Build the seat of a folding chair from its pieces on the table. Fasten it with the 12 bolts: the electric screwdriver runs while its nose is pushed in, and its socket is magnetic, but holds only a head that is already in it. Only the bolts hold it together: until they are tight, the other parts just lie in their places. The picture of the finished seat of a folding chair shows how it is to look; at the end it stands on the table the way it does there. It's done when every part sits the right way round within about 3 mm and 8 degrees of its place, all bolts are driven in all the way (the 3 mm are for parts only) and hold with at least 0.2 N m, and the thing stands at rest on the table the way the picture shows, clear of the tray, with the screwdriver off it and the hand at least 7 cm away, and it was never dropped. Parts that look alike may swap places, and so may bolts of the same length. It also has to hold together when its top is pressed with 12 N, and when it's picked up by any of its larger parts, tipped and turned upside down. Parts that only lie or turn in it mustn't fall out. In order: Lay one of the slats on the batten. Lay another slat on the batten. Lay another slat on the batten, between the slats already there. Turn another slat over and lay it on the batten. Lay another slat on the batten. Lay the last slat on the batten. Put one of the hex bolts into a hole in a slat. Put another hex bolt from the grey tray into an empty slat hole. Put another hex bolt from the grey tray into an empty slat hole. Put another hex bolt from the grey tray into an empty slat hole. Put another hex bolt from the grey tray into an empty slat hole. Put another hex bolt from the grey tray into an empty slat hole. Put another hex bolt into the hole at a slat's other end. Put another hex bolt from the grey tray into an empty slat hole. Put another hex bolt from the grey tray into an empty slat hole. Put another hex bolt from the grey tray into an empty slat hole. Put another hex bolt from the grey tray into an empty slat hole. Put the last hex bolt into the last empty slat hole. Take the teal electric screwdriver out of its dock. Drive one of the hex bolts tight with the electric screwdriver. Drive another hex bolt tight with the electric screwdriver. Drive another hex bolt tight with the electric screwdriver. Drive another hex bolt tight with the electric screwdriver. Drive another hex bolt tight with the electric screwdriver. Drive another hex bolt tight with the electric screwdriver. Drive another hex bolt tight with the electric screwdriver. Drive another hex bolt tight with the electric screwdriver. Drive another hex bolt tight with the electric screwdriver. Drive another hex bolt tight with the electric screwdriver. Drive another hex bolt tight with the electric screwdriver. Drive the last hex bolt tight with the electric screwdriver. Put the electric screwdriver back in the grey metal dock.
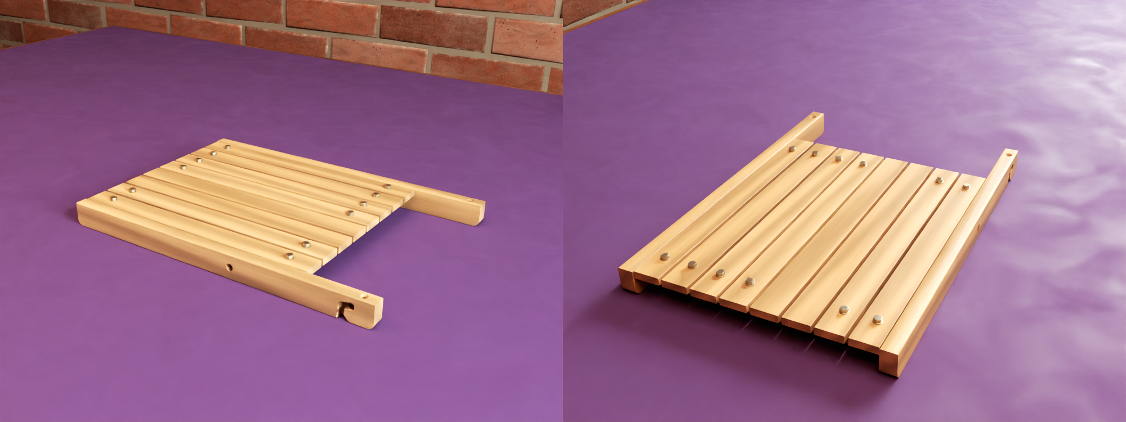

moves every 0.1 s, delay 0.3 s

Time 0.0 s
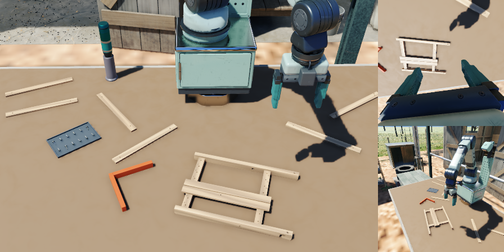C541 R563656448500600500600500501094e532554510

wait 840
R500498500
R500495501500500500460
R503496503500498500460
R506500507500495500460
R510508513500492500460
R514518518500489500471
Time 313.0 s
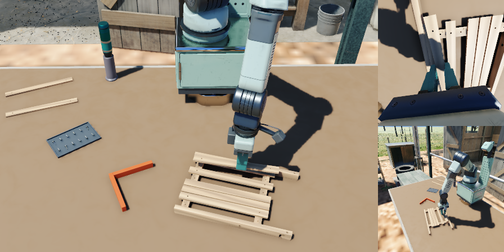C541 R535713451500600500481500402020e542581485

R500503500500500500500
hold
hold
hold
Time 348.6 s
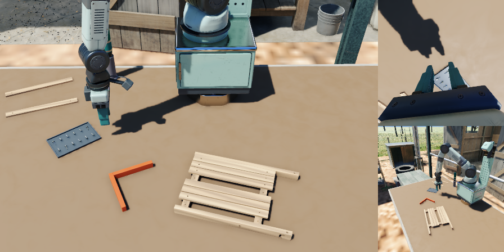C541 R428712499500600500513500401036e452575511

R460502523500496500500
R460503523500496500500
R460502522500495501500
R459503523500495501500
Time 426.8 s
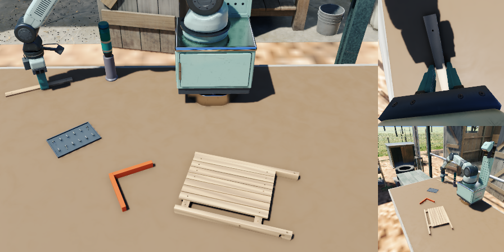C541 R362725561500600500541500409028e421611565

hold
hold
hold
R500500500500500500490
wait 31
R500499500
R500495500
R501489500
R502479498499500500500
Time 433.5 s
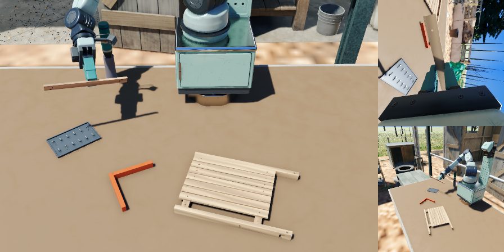C541 R425678501526537411523408468020e440603607

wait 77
R504501496501497501500
R508503492502494501500
R515506486505488502500
R522509480508483504500
R528511473510478506500
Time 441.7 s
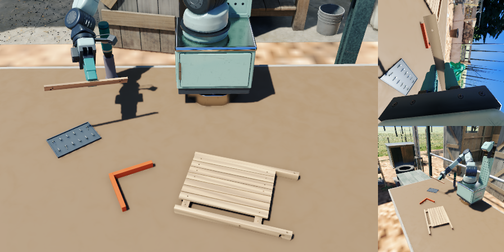C541 R426678500528538412524408468020e440603606

R531513470510475507500
R533513469510474507500
R533513470510475508500
R535513469509474510500
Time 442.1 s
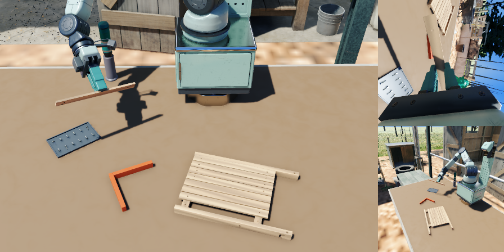C541 R435682492545549425537414466020e432597590

R533512469507474511500
R531511470506475511500
R531510470505476511500
R531509470504476511500e515496440
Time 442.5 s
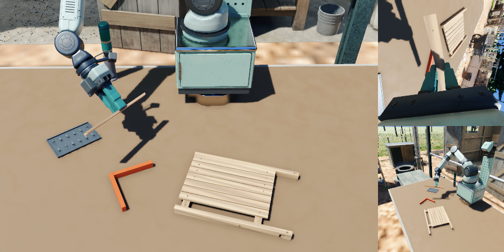C541 R450688478562564455560424473020e428591559

R529509472503476511500
R529510472501477512500
R529512472500477512500
R529512471500476512500
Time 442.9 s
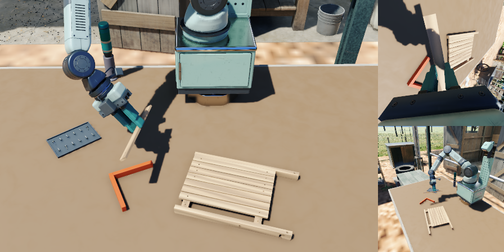C541 R463692465562577484577437494020e433588531

R529512471499476512500
R531512471497476512500
R532511472496476511500
R532512472495475511500
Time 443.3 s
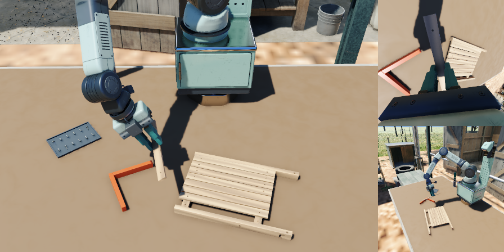C541 R476697453549587505584451523020e444589508

R533513471493474511500
R533513470492474511500
R532512469491475510500
R533513468490474509500
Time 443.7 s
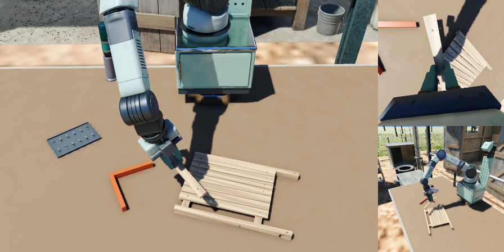C541 R490703441529594515576467556020e460591490

R531513470490475508500
R528514474491479506500
R522514480493484504500
R515514487495489503500e512512492
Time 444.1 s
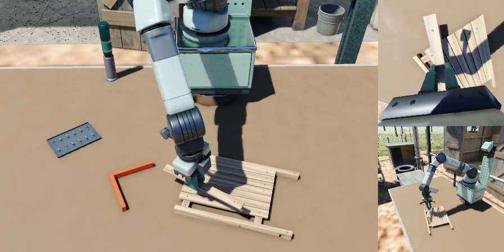C541 R504708427509599510552487585020e478595477

R507513493497494502500
R502509497
R500506499
R500503500
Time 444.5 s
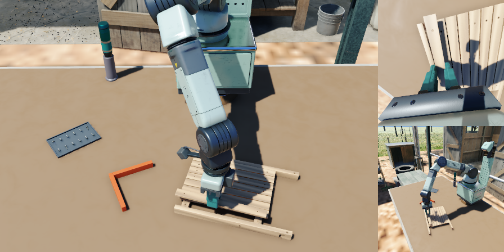C541 R514714418500600501529499596020e488600472

hold
hold
hold
hold
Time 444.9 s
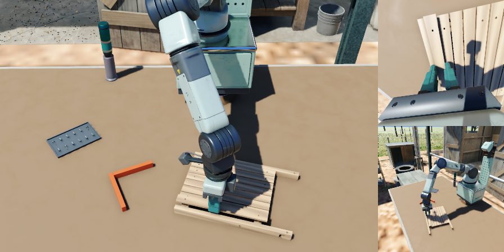C541 R515717417500600500527500596020e489602471

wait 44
R500501500
R500503500
R500505499
R500505499
R500504500
R500503500
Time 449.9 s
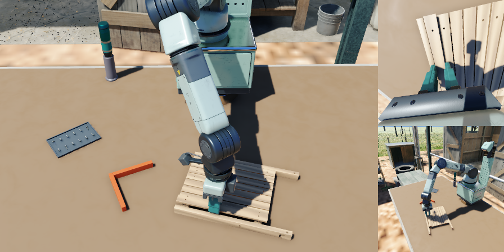C541 R515718417500600500527500596020e489603471

R499502499
hold
hold
R500501499
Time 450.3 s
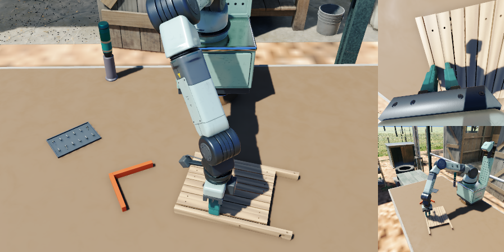C541 R515720417500600500527500596020e489604470

hold
R500500500
hold
hold
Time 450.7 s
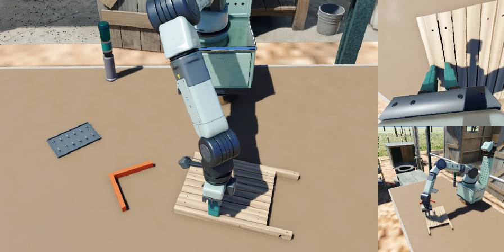C541 R515720417500600500527500596020e489605470

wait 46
R500500500500500500515
R500500500500500500504
hold
hold
hold
hold
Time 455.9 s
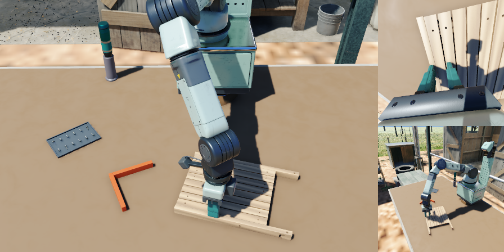C541 R515720417500600500527500596035e489605470

hold
hold
hold
hold
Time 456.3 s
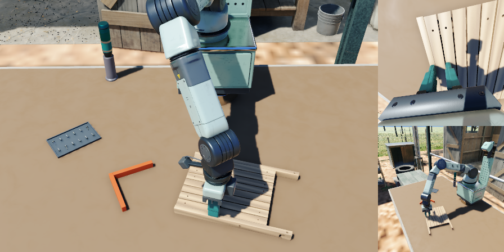C541 R515720417500600500527500596024e489605470

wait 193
R500499500
R500497500
R500493501
R499489502500500500488
R494487504501501501500
R488485508501502504500
R480484514502503507500
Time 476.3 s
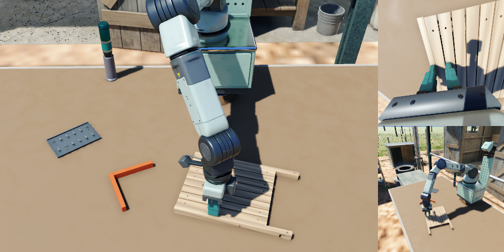C541 R515719417500600500527500596024e489604470

R471485519503504509500
R465487522504505510500
R461488524504506511500
R460490525505506512500
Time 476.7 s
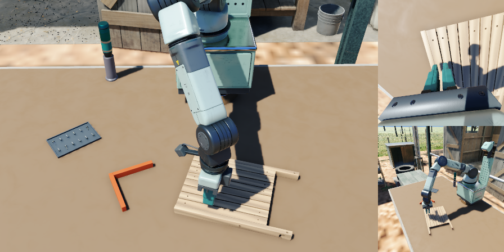C541 R509712421494600501529500596012e489597473

R460492526506507512500
R460494527506507512500
R459496528506506512500
R459497527506506512500e498498502
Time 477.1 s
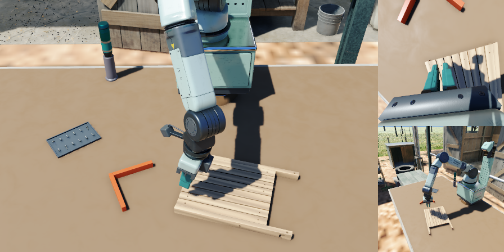C541 R493707431479597508537500593012e489588477

R458498527507507513500
R457498527507507513500
R457498528507506512500
R457499528508506511500
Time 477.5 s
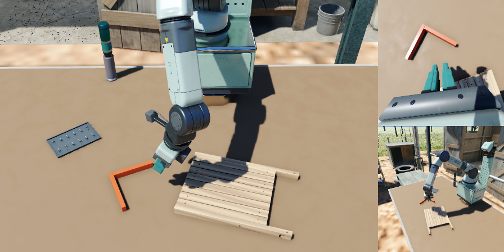C541 R475705443463591519546500589012e489586478

R459500527508507511500
R460501526508507511500e491514496
R460503526508506511500
R460506526508506511500
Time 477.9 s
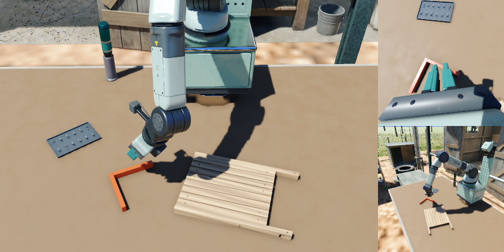C541 R456705455450580533555500583012e487588478

R461509527508506510500
R464511525508505509500
R465514522507505509500
R469515520507505508500
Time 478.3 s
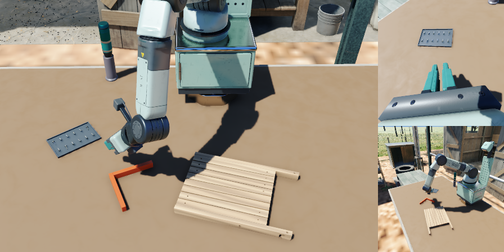C541 R438706466442566548563500577012e483595475

R476513515505504506500
R486509509503502503500
R493507504
R497505501501500501500
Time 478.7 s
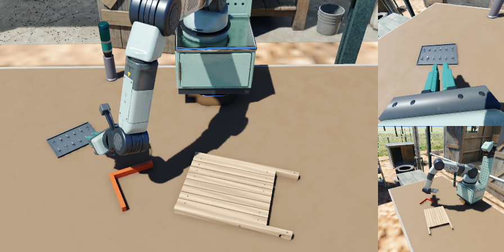C541 R423712476439552559570500572012e478608472

hold
hold
hold
hold
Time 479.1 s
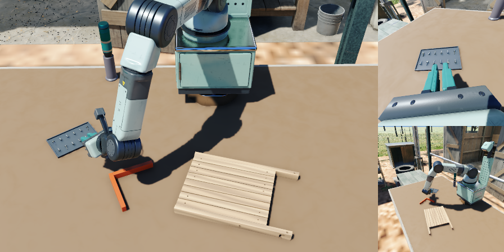C541 R419715479439549562571500570012e476614472

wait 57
R499500501
R498501503
R495503506500501500500
R490506509500503500500e488505504
R487508511500503500500
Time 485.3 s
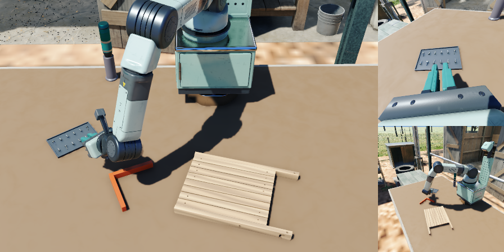C541 R419715479438548562571500570012e476614472

R486508513500503500500
R487508513500503500500
R489507510499503500500
R492506508
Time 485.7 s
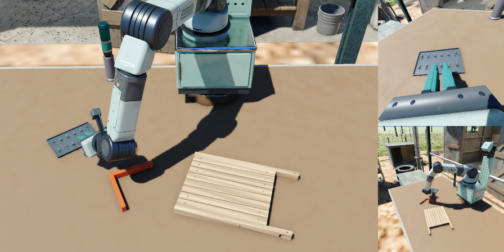C541 R415718482440548564573500568012e472616473

R496506504
R498505502
R499503501
R500502500
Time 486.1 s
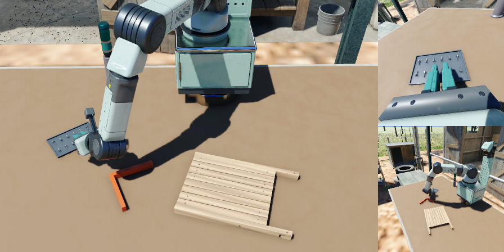C541 R410721487443549566576500565012e468619475

hold
hold
R500502500
hold
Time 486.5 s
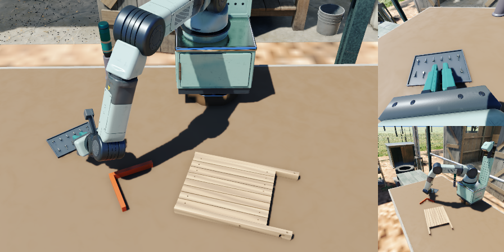C541 R409722488443549566576500565012e468620475

hold
hold
hold
hold
R501502500500500500488
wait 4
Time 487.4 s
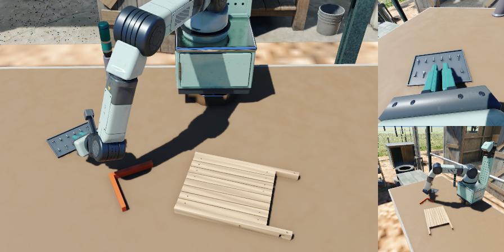C541 R409722487443548566576500565008e468620474

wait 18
R500501500
R500499500
R500496500
R501491500
R503487498499500499500
R508485495498500498500
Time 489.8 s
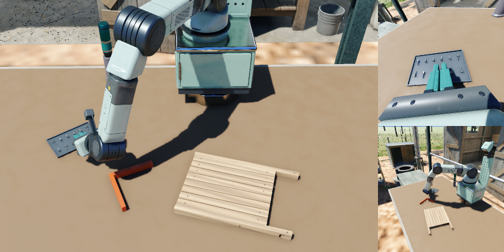C541 R409722488443548566576500565006e468620474

R515484490497501497500
R525483485495501495500
R533483480493500493500
R537484478492500493500
